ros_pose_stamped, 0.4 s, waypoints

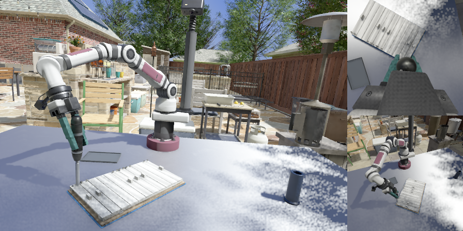R 460 -225 156, 13 41 -90, 95 -30 0, 31. Camera 1064 57 396, -98 -1 -21, -3 100 7
pose: {position: {x: 0.4598, y: -0.2249, z: 0.1563}, orientation: {x: -0.786, y: -0.576, z: -0.181, w: 0.130}}
gripper: {position: 0.0311}

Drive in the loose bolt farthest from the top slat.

pose: {position: {x: 0.4597, y: -0.2247, z: 0.1503}, orientation: {x: -0.786, y: -0.577, z: -0.181, w: 0.130}}
gripper: {position: 0.0000}
